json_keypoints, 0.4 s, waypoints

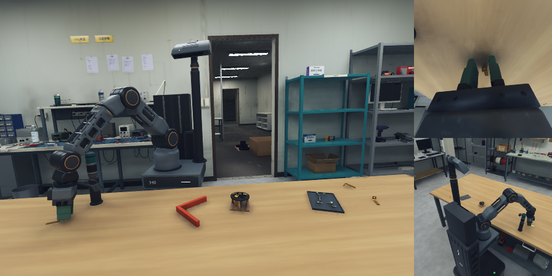R 515 -243 24, 6 -11 -99, 89 46 0, 25. Base. Camera 1129 317 369, -99 -8 -15, -8 100 -4
{"arm": {"points": [507.5, -228.8, 143.0, 495.3, -252.9, 24.0, 534.7, -232.3, 24.1]}, "base": [0.0, 0.0, 0.000]}

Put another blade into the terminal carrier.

{"arm": {"points": [507.3, -228.7, 136.3, 497.7, -251.4, 17.3, 531.9, -233.5, 17.4]}}
